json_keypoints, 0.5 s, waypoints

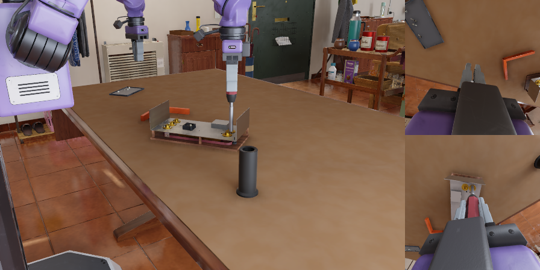R 525 -262 936, 0 0 -100, -54 -84 0, 28. L 470 330 943, 0 -1 -100, 20 -98 1, 9. Base. Camera -7 -1072 1155, 45 82 -35, 88 -48 -2
{"right": {"points": [524.6, -262.2, 1056.0, 537.8, -241.4, 936.1, 511.7, -282.0, 935.9]}, "left": {"points": [470.2, 330.7, 1063.1, 473.2, 315.7, 943.2, 467.2, 344.4, 943.0]}, "base": [0.0, 0.0, 0.000]}

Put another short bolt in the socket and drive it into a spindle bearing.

{"right": {"points": [524.0, -264.2, 1053.5, 529.5, -255.4, 933.6, 518.7, -272.2, 933.5]}, "left": {"points": [470.1, 330.9, 1063.1, 473.1, 315.6, 943.2, 467.1, 344.7, 943.0]}}
